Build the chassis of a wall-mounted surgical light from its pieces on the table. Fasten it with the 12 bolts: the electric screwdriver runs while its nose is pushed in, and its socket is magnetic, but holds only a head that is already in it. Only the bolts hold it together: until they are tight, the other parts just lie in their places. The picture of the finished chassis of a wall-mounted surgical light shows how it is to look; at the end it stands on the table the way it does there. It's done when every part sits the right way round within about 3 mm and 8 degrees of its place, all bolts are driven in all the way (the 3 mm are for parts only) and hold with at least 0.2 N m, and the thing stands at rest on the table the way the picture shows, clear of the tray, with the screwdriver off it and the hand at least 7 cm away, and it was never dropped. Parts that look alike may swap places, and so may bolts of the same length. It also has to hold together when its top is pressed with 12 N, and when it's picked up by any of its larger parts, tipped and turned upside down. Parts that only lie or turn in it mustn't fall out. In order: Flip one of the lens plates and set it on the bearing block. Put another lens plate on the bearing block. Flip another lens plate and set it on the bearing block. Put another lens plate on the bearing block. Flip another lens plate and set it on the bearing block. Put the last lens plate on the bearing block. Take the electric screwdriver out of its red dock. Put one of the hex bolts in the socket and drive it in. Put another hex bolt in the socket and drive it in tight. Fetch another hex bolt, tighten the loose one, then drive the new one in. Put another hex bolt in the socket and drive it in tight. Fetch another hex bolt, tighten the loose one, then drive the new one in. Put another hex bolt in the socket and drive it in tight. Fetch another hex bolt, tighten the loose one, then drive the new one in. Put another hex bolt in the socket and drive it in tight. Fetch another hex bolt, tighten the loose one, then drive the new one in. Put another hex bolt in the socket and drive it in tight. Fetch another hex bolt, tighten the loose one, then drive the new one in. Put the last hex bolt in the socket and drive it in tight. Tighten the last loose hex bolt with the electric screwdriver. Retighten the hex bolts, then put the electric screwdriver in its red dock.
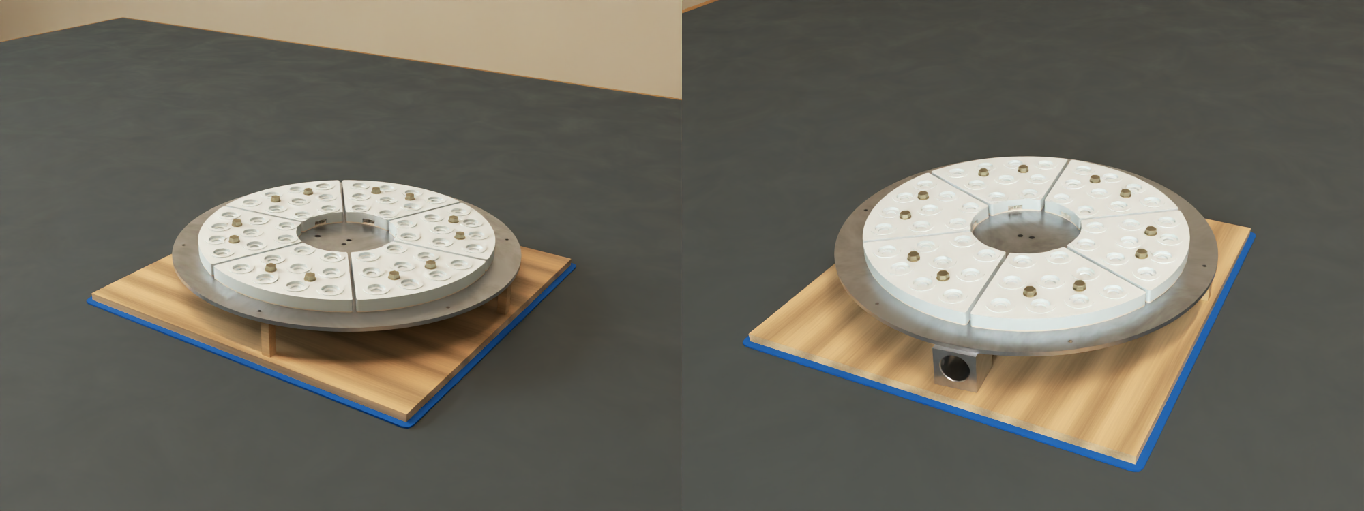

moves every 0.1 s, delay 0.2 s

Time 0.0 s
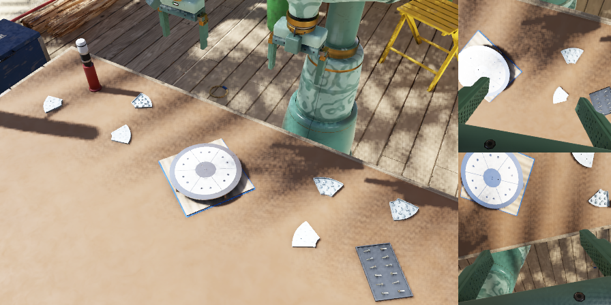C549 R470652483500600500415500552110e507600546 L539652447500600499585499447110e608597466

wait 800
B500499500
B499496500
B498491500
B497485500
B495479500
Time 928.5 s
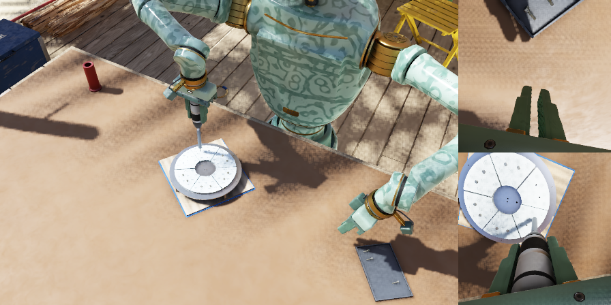C549 R477700458501600500414500551033e440636521 L574730384463592513435484426010e651662417

L510502491503483491500
L510502491502483492500e495493497
L510502490500482492500
L510501490500482492500
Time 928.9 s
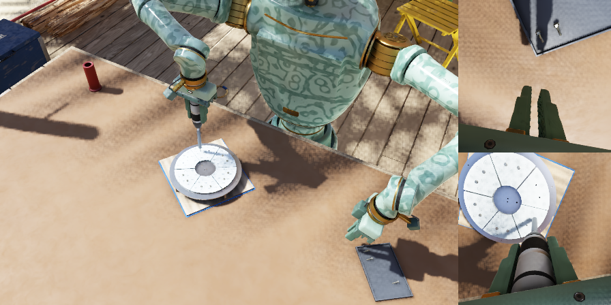C549 R477700458501600500414500551033e440636521 L578731380472596510453496412010e649660416

L510501491500483492500
L511502491500482492500
L510502491500482493500
L510501490500482493500
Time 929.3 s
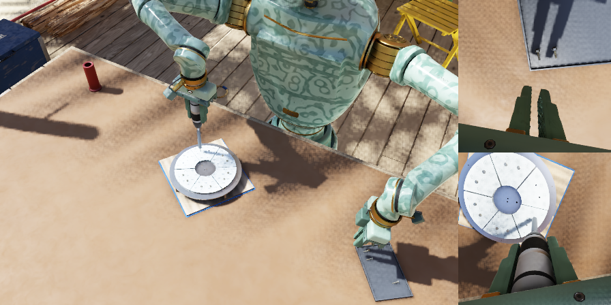C549 R477700458501600500414501551033e440637521 L582732376482598504478500403010e647658415

L510501491499482492500
L509502492499483492500
L509504493500485493500
L507507494500488495500
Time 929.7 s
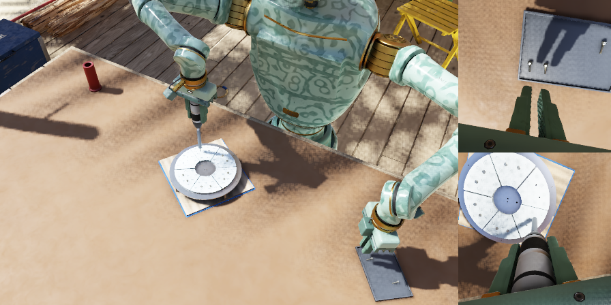C549 R477700458501600500414500551033e440637521 L586733372492600500504500400010e645657414

L505509496500491497500
L503509498
L502507500500499499500
L500504501
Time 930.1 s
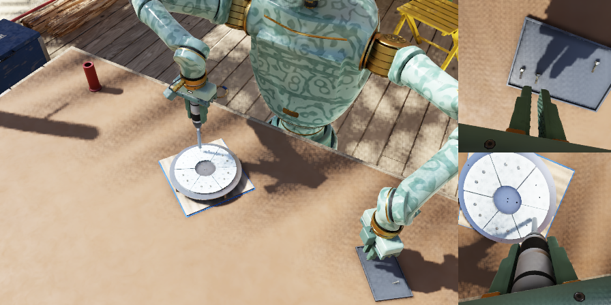C549 R477700458501600500414500551033e440637521 L589736369498600499521500402010e642658412

hold
hold
hold
hold
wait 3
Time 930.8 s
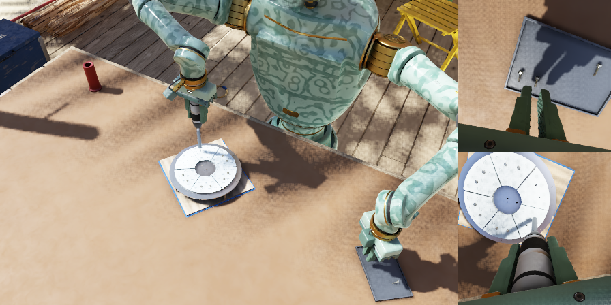C549 R477700458501600500414501551033e440637521 L589738369499600499520500402010e641659412

hold
hold
hold
hold
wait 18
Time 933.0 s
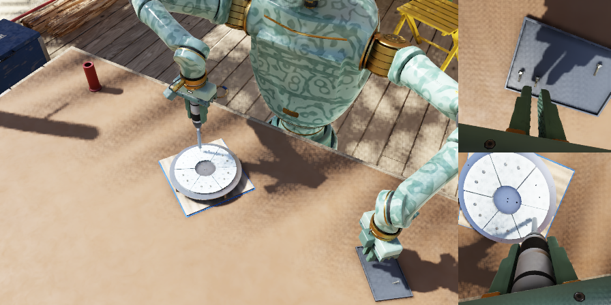C549 R477700458501600500414501551033e440637521 L589738369499600499520500402010e641659412

hold
hold
hold
hold
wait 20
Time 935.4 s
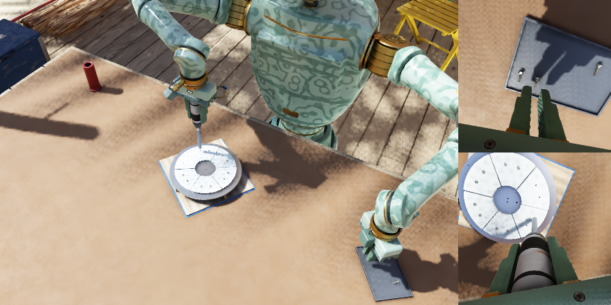C549 R477700458501600500414501551033e440637521 L589738369499600499520500402010e641659412

hold
hold
hold
hold
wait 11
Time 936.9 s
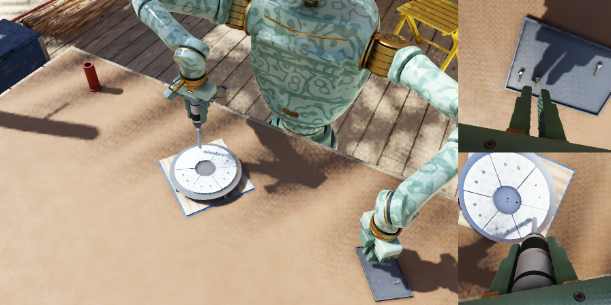C549 R477700458501600500414500551033e440637521 L589738369499600499520500402010e641659412

hold
hold
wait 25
R501501501 L501501500500499500500
R503503501 L501504500
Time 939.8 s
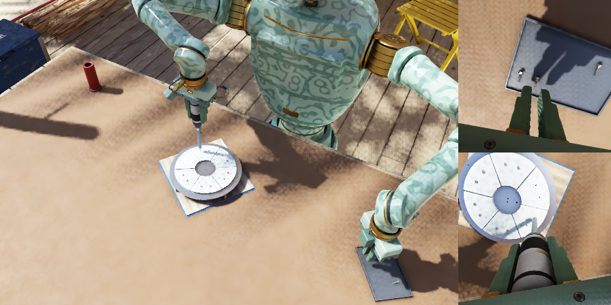C549 R477700458501600500414501551033e440637521 L589738369499600499520500402010e641659412

R502503501 L501507501
R500502501 L501509501
L501509501499499500500
L501507501
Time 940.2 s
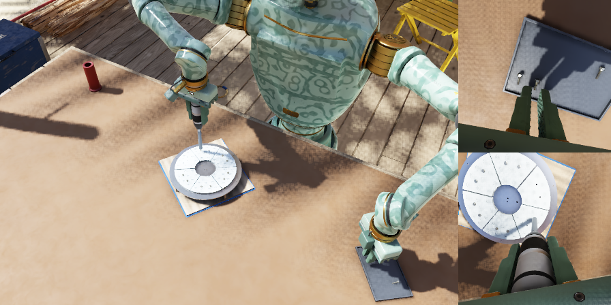C549 R477701458500600500414500551033e440637520 L589740370499600500521500402010e641660412

L501505501
L501503500
hold
L500500501
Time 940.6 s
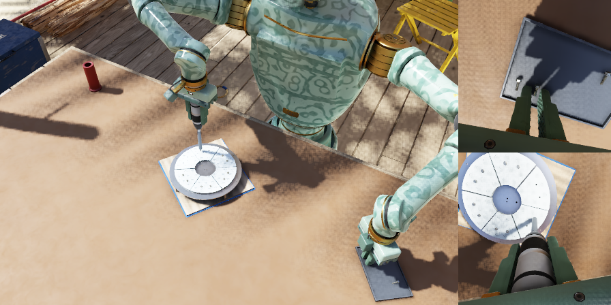C549 R477701458501600500414501551033e440638521 L589743370499600499522499402010e641661412

L500500501500500500497
hold
hold
L500500500500500500497
hold
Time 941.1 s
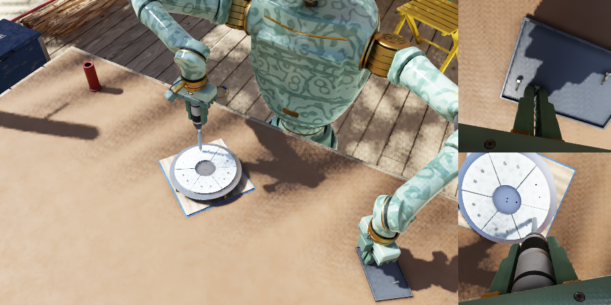C549 R477701458501600500414501551033e440637521 L589743370499600499522499402004e641661412

hold
hold
L501500500500500500500
L501500500500500500509
hold
